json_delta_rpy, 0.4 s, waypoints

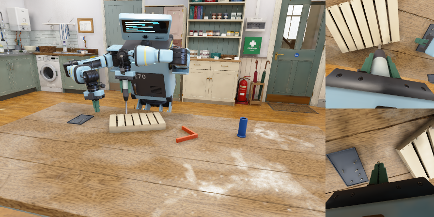R 502 -188 70, -1 11 -99, -1 99 11, 2. L 438 -25 188, -1 -1 -100, 1 -100 1, 35. Base. Camera 1623 489 491, -93 -22 -31, -24 97 2

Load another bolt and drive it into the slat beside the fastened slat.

{"right": {"position": {"x": -9.1, "y": 30.4, "z": 0.5}, "rotation": {"roll": 6.3, "pitch": 8.1, "yaw": -29.9}, "grip": 0.00}, "left": {"position": {"x": 0.1, "y": 0.0, "z": -2.1}, "rotation": {"roll": 0.0, "pitch": 0.2, "yaw": 0.0}, "grip": 0.23}, "base": {"forward": 0.1, "left": 0.1, "turn_left": 0.0}}
